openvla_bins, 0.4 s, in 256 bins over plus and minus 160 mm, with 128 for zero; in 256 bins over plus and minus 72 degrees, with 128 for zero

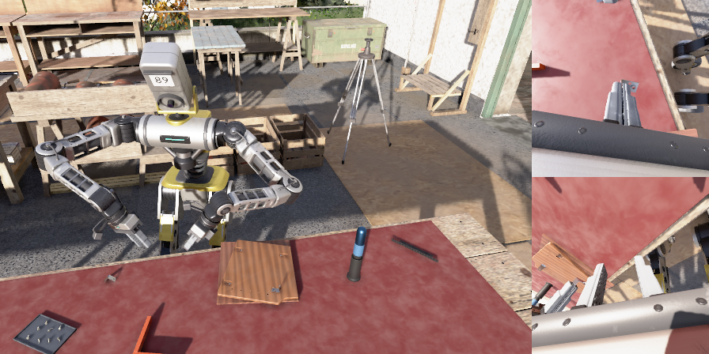R -420 226 1289, 46 74 49, -77 5 64, 40. L -261 229 1278, -58 70 42, 28 -31 91, 0. Base. Camera 1005, 0 -85 -53

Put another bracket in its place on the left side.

73 163 116 144 159 182 93 165 152 111 104 184 134 0 128 128 128
